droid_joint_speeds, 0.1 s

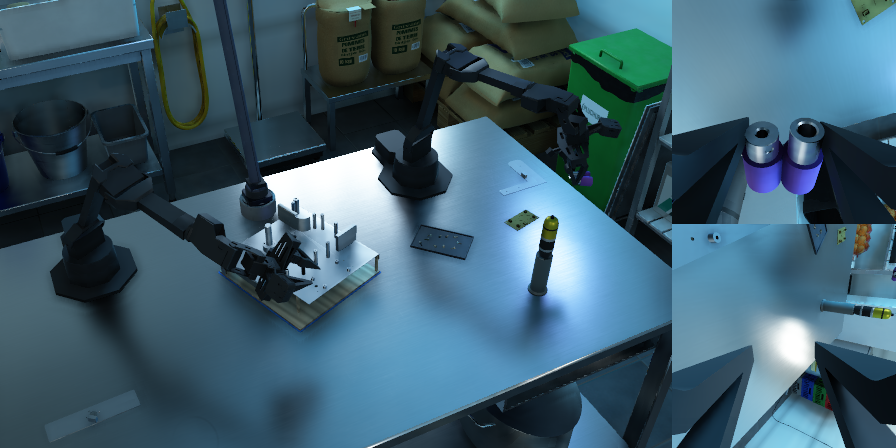R joints 30 31 70 57 56 5, 504 -50 190, 5 84 -55, -6 55 83, 36. L joints -21 13 76 -9 80 43, 481 668 213, 12 21 -97, -90 44 -2, 41. Camera 1635 -504 1308, -71 32 -63, 42 91 -1

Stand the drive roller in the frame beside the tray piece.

[0.00, 0.00, 0.00, 0.00, 0.00, 0.00, 0.45, 0.21, 0.00, -0.46, 0.26, 0.42, -0.42, 0.45]
